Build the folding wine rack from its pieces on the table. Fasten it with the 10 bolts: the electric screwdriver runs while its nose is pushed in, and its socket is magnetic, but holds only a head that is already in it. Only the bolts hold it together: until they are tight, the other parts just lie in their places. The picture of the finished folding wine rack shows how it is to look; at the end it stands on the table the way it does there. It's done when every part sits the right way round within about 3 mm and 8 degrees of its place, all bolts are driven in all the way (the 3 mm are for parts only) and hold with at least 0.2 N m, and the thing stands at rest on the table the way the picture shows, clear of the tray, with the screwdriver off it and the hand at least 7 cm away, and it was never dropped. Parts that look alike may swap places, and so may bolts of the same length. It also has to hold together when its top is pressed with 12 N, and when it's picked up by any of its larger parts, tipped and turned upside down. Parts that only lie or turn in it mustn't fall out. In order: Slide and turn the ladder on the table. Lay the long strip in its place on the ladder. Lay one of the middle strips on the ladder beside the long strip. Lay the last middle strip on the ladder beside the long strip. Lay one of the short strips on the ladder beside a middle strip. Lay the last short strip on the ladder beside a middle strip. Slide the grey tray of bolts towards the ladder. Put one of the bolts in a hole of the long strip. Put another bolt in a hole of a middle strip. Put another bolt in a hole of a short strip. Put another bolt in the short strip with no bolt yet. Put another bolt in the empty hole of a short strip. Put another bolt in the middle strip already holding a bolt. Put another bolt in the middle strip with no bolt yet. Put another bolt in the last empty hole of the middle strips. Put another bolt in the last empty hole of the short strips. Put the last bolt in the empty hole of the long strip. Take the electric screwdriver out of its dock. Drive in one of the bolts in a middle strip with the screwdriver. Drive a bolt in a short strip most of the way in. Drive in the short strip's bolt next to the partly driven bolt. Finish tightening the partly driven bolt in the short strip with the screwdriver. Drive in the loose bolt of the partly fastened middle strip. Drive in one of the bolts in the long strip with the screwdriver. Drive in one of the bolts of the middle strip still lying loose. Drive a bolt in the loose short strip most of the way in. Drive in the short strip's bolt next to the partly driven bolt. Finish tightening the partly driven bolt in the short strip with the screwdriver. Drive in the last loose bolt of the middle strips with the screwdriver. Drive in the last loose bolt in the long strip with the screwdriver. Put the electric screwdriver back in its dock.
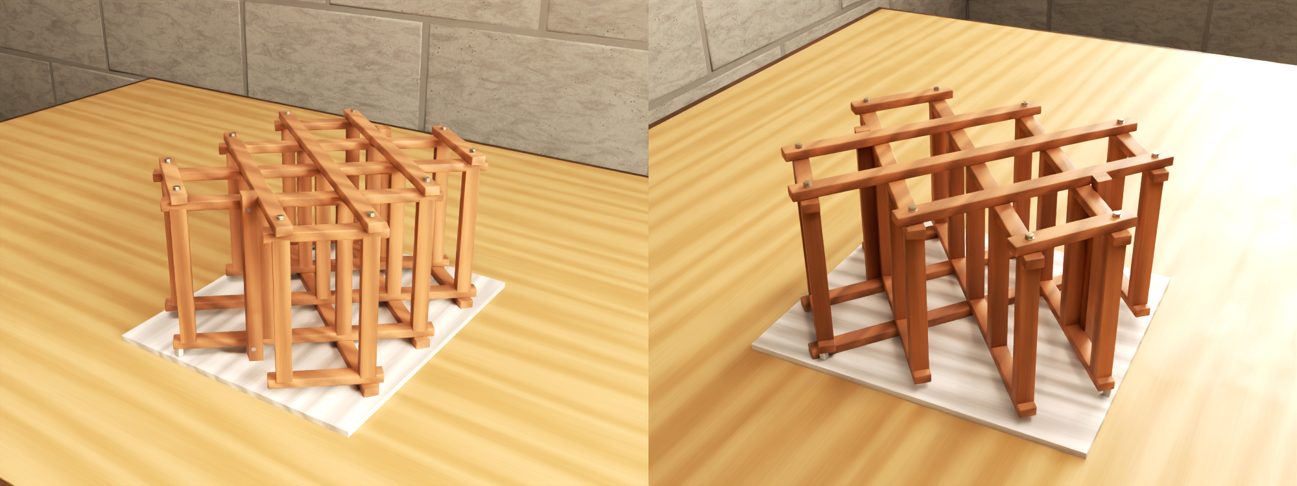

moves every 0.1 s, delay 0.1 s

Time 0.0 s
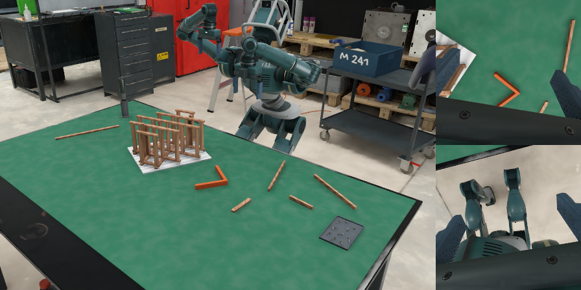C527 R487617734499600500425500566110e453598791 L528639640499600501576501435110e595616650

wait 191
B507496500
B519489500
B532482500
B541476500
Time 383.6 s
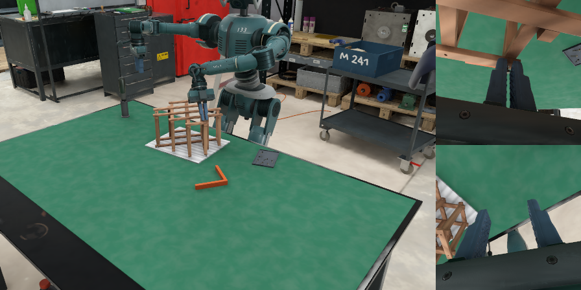C527 R399636728499600499452500588046e407595802 L483666636516588455596497528006e544598637

L500500500
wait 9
L500500500501501500500
hold
L500501500500501500500
L500501500500502500500
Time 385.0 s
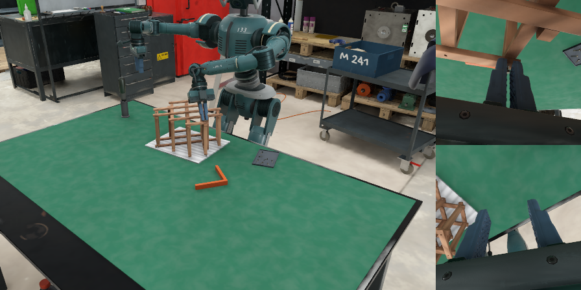C527 R399636728499600499452500588046e407595802 L483666636515588456596497526006e544598637

L501501500
hold
L501501501500500499500
L500501501
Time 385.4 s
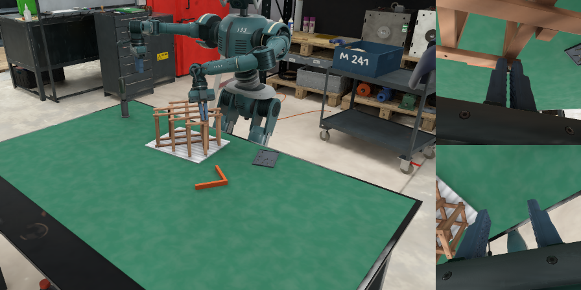C527 R398636728499600499452500588046e407595802 L483666636514588455597497525006e544598637

hold
hold
L499501500
hold
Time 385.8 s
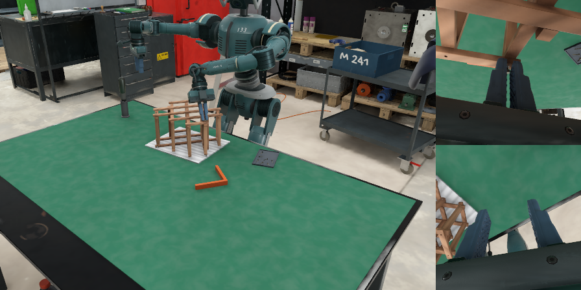C527 R399636728499600499452500588046e407595802 L483666636515588455597496525006e544598637

L499501499
hold
L500501499
L501501499
hold
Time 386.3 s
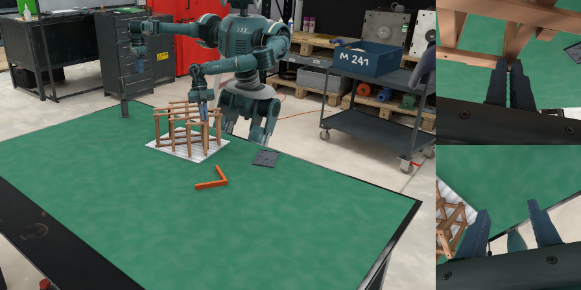C527 R398636728499600499452500588046e407595802 L483666636515588455597496525006e544598637

L501501500
L501501501
hold
L500501502
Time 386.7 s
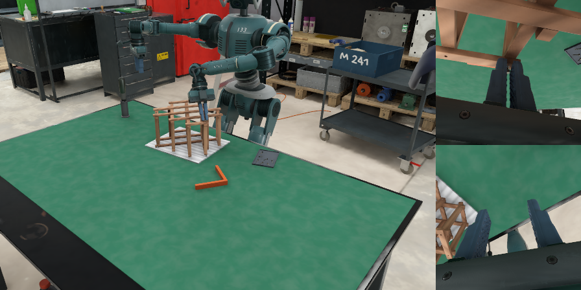C527 R398636728499600499452500588046e407595802 L483666636514588455597497525006e544598637

hold
L500501501
hold
L500501500
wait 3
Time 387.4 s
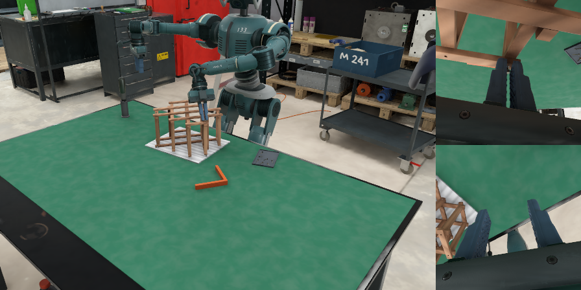C527 R398636728499600499452500588046e407595802 L483666636515588455597496525006e544598637

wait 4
L500500500500500500507
hold
L500500500500500500514
L500500500500500500504
L500500500
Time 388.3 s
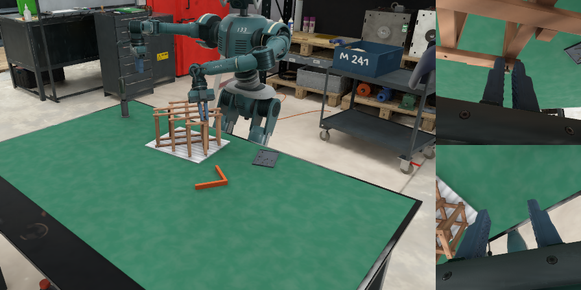C527 R398636728499600499452500588046e407595802 L483666636515588455597496525015e544598637

hold
L500500500500500500505
L500499500
L500497500500500500508
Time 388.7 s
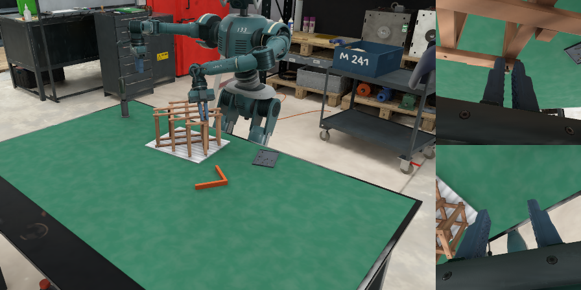C527 R398636728499600499452500588046e407595802 L483666636515588455597496525015e544598637

L500493501
L499490503
L498489506
L497490511
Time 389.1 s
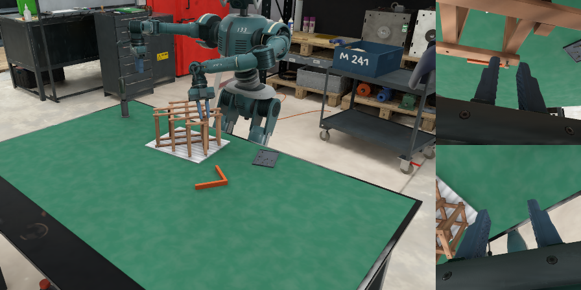C527 R398636728499600499452500588046e407595802 L483664637515588455597496525022e544597637

L498493511
L498495509500500500505
L499497505
hold
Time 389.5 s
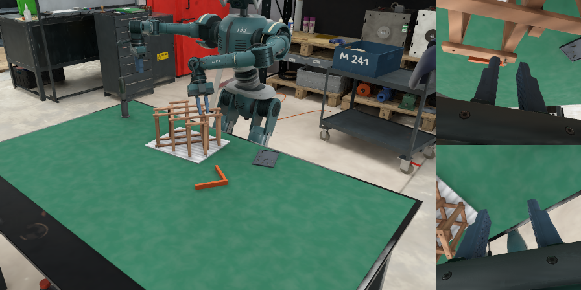C527 R398636728499600499452500588046e407595802 L482660641515588455597496525022e542596638

L500500500500500500497
hold
hold
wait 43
L503499499502502501500
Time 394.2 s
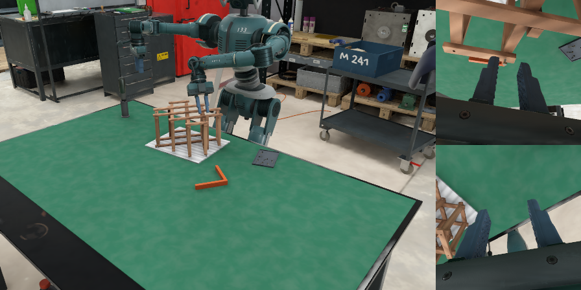C527 R398636728499600499452500588046e407595802 L482660641515588455597496525024e542596638

L507498499504504502500
L513497498506508502500
L518496496509511503500
L521495495511512503500
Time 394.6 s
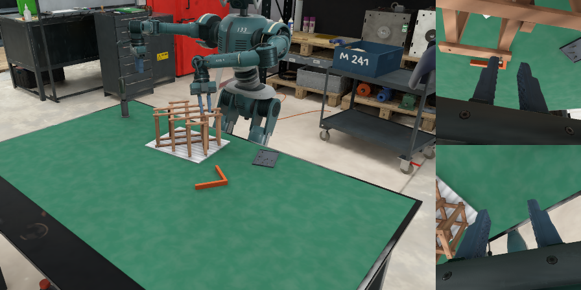C527 R398636728499600499452500588046e407595802 L486659641508591460599498515024e553595634

L522494496511513502500e542495493
L523494497511514502500
L523494497512514502500
L524495496512513501500
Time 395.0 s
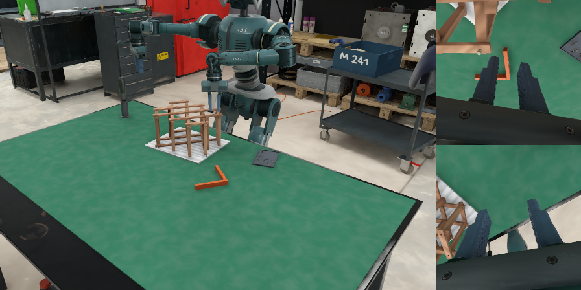C527 R398637728499600499452500588046e407595802 L495656640499596474600500497024e567594633

L525497495512513500500
L526499496512513499500
L526500496512514499500
L527501496512514498500
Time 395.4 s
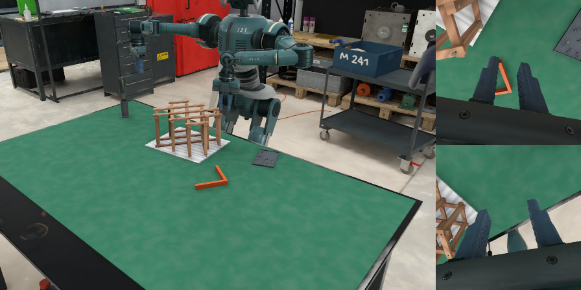C527 R398636728499600499452500588046e407595802 L508655638494600495597504475024e587595634

L526502496512513498500
L524506497512513498500
L521511498512513497500
L518518499511513495500e500503500
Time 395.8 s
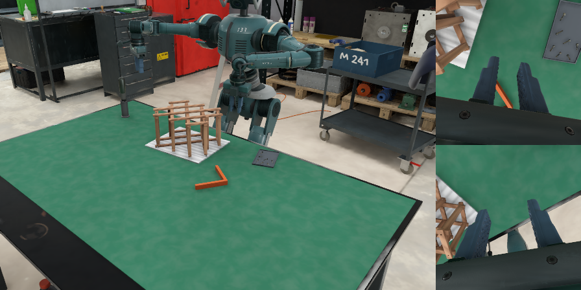C527 R398636728499600499452500588046e407595802 L518656637497599512591508459024e594596636

L515523499511514495500
L513525499511514495500
L513526499511513494500
L513525500510513493500
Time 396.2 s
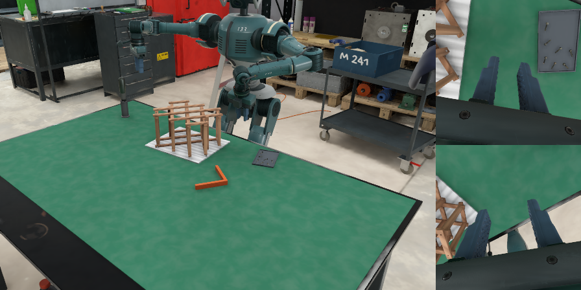C527 R398636728499600499452500588046e407595802 L525665636508595529581511442024e592599636

L513525500510513493500
L513525500510512493500
L514525499509512492500
L514524498508513491500
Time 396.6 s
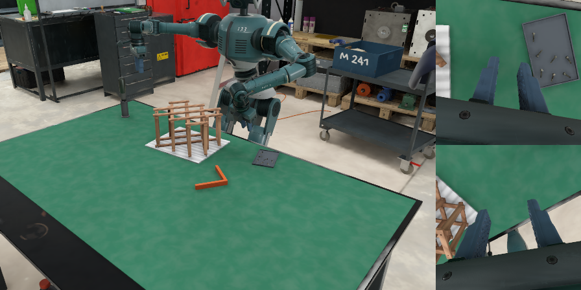C527 R398636728499600499452500588046e408595802 L532678636526587542568514428024e583606634

L513524497508513491500
L514524497507512490500
L514524497506512490500e475513501
L514524497506512490500
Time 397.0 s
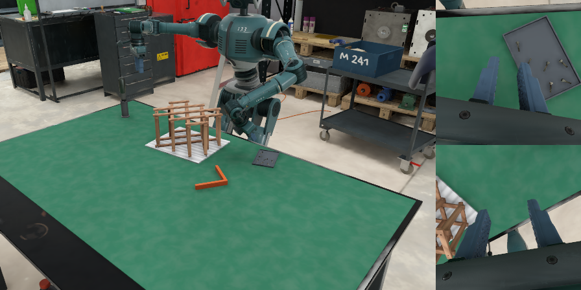C527 R398636728499600499452500588046e407595802 L537687635544577546557515419024e575612634

L514523496506512490500
L513523496505512490500
L512522496503511490500
L509517497502509492500
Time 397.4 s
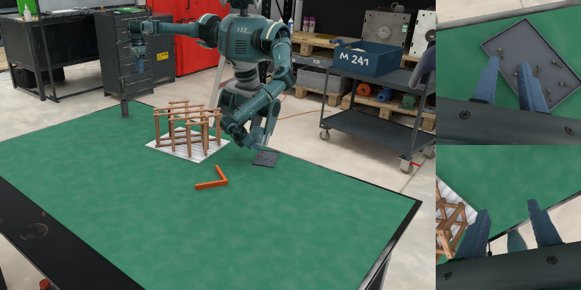C527 R398636728499600499452500588046e407595802 L543697633563565543544515411024e564619636

L506511498501506495500
L503505499501503497500
hold
hold
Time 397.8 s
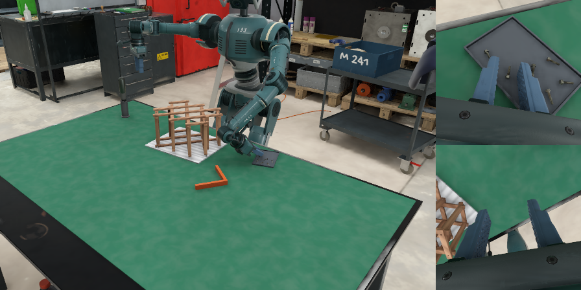C527 R398636728499600499452500588046e407595802 L546703632573557538536514408024e558624639

hold
hold
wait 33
L500501500500500500503
L500502500
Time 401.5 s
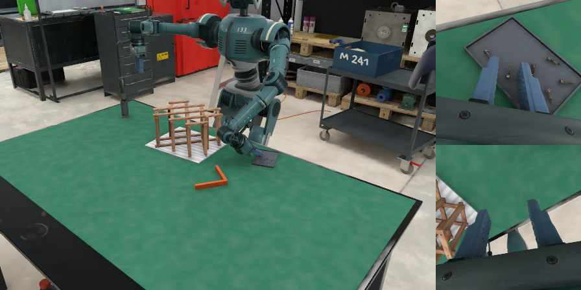C527 R398636728499600499452500588046e407595802 L546703632573557538536514408027e558625639

L500503500499500500489
L500504499
L500504499500500500492
L500504499
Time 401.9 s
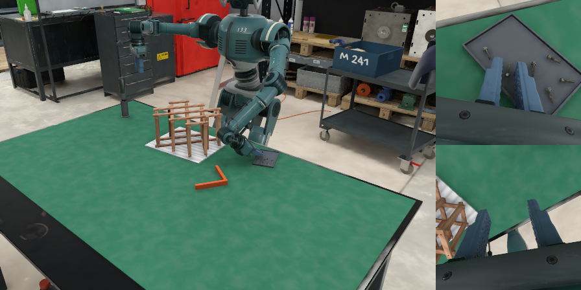C527 R398636728499600499452500588046e407595802 L546704632573557537536514408012e557626640

L500504500
L500503500
L500502500
L500502500
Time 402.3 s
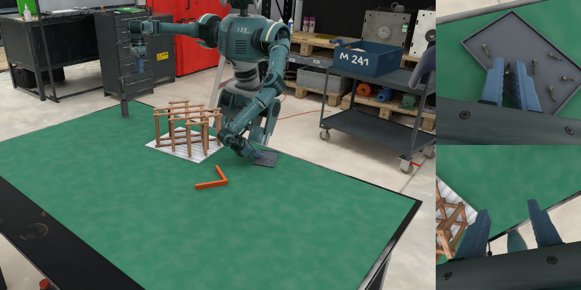C527 R398636728499600499452500588046e407595802 L546706632573557537536514408012e556626640

L500502500
L500502500
L500502500
L500500500
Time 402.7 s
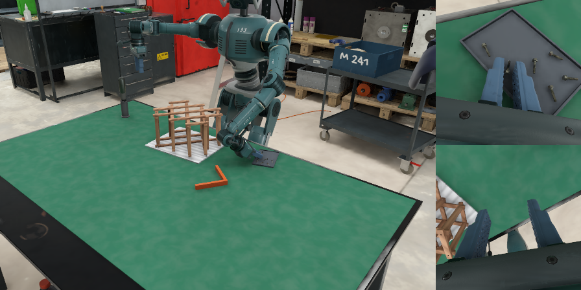C527 R398636728499600499452500588046e407595802 L546706632573557537537514408012e556627640

hold
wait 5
L501501500
L501502500500500500487
hold
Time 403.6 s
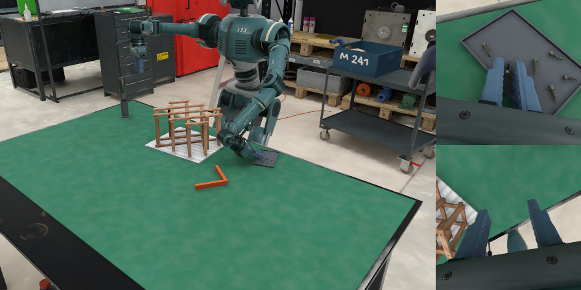C527 R398636728499600499452500588046e407595802 L546706632573558537536514408012e556627640

hold
hold
hold
hold
hold
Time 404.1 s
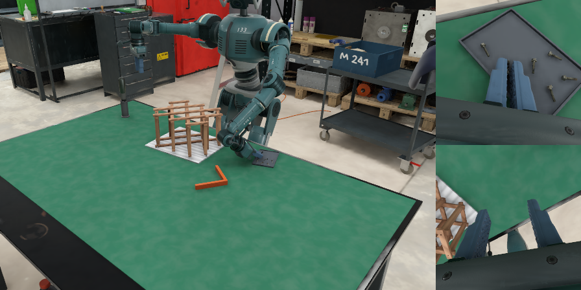C527 R398636728499600499452500588046e407595802 L547706632573557537536513408006e556627640

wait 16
L500501501
L499497501
L498491502500501501500
L494482503499503503500
L489474504499506506500
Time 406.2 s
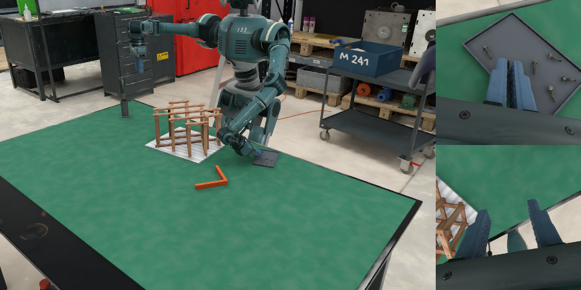C527 R398636728499600499452500588046e407595802 L546704633573558536535514407006e557626640

L484470507498509509500
L479469510498511511500
L477469512499512512500
L475469512499512513500e507477494
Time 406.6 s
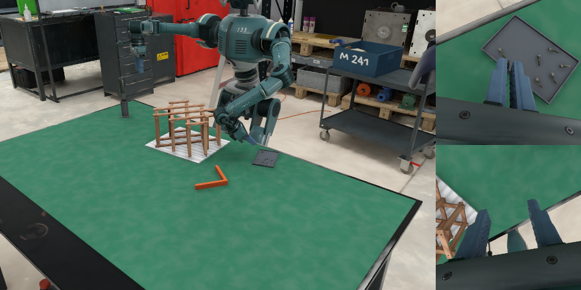C527 R398636728499600499452500588046e407595802 L537689637566572521516515402006e565613635

L475468512499512513500
L476468513500513512500
L476469513501512512500
L475469513501512513500
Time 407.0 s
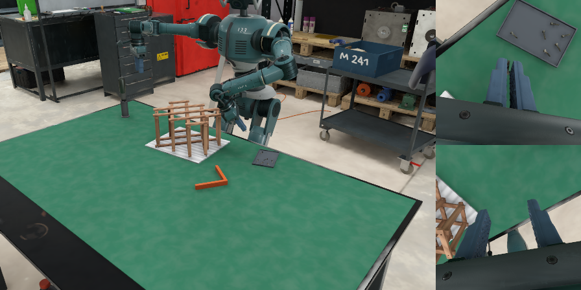C527 R398636728499600499452500588046e407595802 L527676641555583510496515401006e567606633

L475468513502512513500
L475468513502512513500
L474470514502512513500e497484500
Re500499500 L472474515503512513500
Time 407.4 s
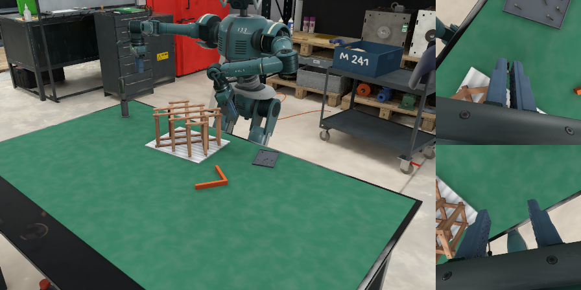C527 R398636728499600499452500588046e407594802 L514660648536593502472513405006e567598633

L468482518504512513500e490492501
Re500503500 L465491521504512513500
L461496522504512513500e481500502
L460500524505513512500
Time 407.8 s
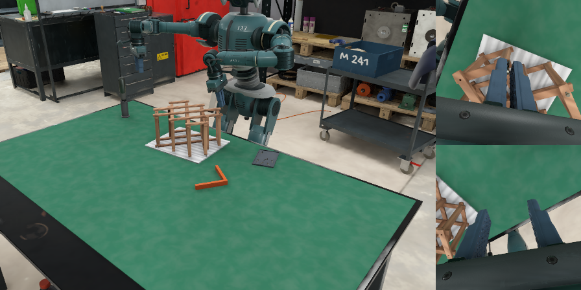C527 R399637728499600499452500588046e408595802 L499656656518598503452511413006e560597633

L458499525506512513500
L460501526507512513500
L460502526507512512500
L459503526508512512500e478509507
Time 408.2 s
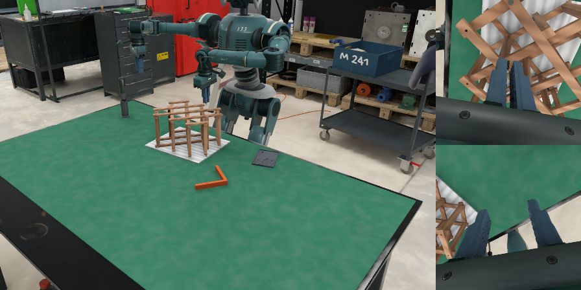C527 R399636728499600499452500588046e407595802 L480656667500599510435508425006e550600635

L459504525508511512500
L459504525509511512500
L459505527510512511500
L460505527510511511500
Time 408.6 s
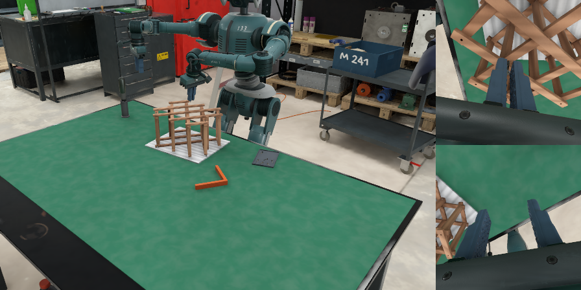C527 R399636728499600499452500588046e408594802 L462657679487596525421505439006e540606640

L462505526509510510500
L465504524509510509500e477512514
L473503519508508507500
L482502512505505504500
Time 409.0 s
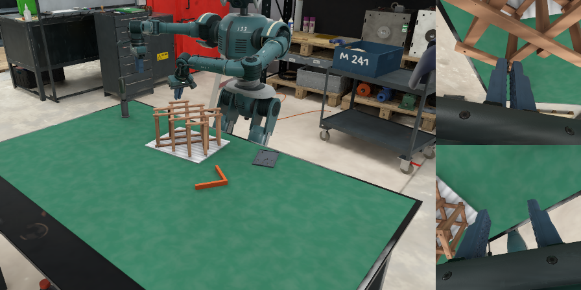C527 R399637728499600499452500588046e407595802 L448659688480590539413502450006e532611644

L491501506503502502500
hold
hold
hold
hold
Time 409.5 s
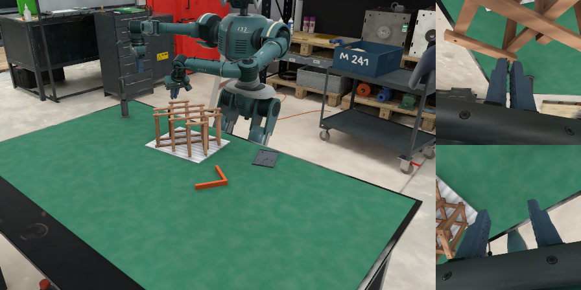C527 R398636728499600499452500588046e407595802 L444660691478588543412501453006e529613647

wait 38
L500501501
L499502503
L498502504
L498502504500500499500
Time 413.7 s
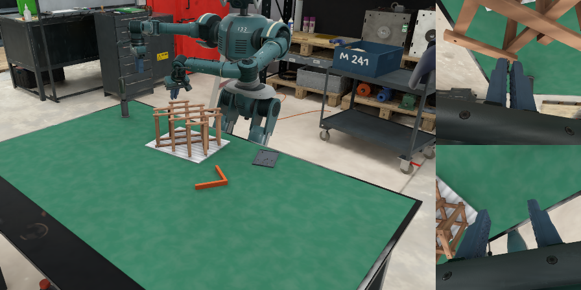C527 R398636728499600499452500588046e407595802 L444660691478588543412501453006e528613647

L499503504
L499503504
L498502504501500499500
L498502504
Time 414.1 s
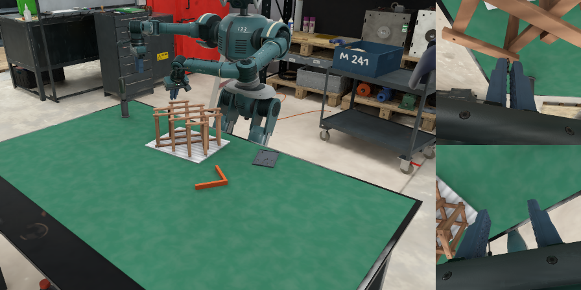C527 R399636728499600499452500588046e407595802 L443661693480588543412503453006e527614649

L498503505
L498503504
L498503503500500499500
L499503502
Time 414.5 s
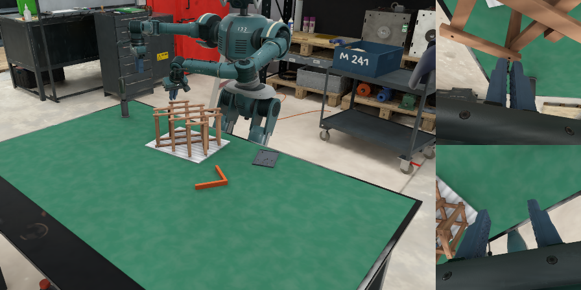C527 R399636728499600499452500588046e407595802 L442663695481588544412504453006e525614650

L499503502
L500502501
L500502500
hold
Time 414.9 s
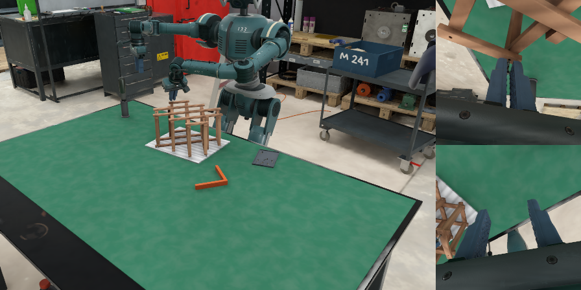C527 R398636728499600499452500588046e407595802 L442664695481588544412504453006e525615650

L500501500
L500501500
L500502500
L500502500
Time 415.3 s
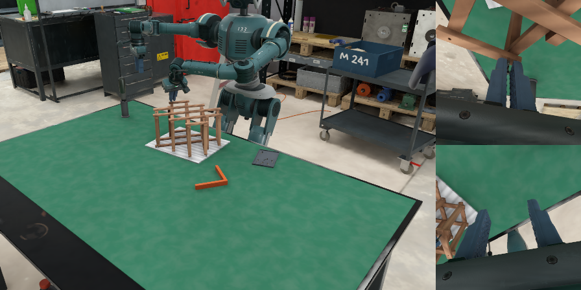C527 R398636728499600499452500588046e407595802 L442664695481588544412504453006e525615650

L500503500
L500503500
L500503500
L500502500
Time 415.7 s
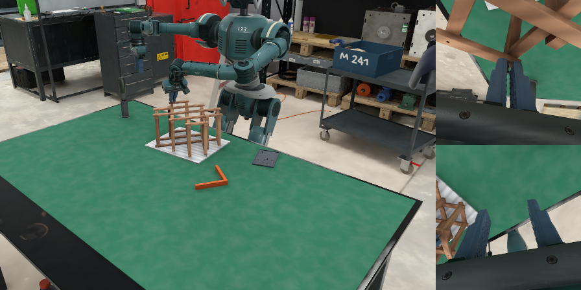C527 R398636728499600499452500588046e407595802 L442665695481588544412504453006e525616650

L500502500
L500502500
L500502500
L500502500
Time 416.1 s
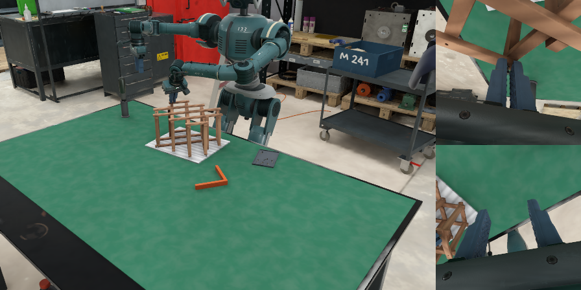C527 R398636728499600499452500588046e407595802 L442666695481588544412504453006e525616651

hold
hold
L500501500
hold
L500500500
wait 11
L500500500500499500500
hold
